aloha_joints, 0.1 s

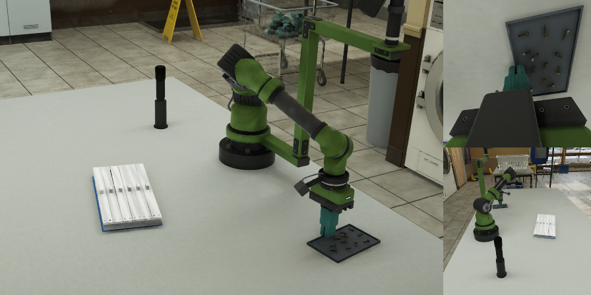R joints -44 58 57 92 -74 72 -91, 66 466 775, -1 0 -100, -14 99 1, 3. Camera 950 1445 1538, -47 -79 -40, -87 50 3
[-0.775, 1.012, 0.998, 1.609, -1.292, 1.250, -1.580, 0.03]

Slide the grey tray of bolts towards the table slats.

[-0.728, 1.001, 0.990, 1.634, -1.290, 1.236, -1.593, 0.00]
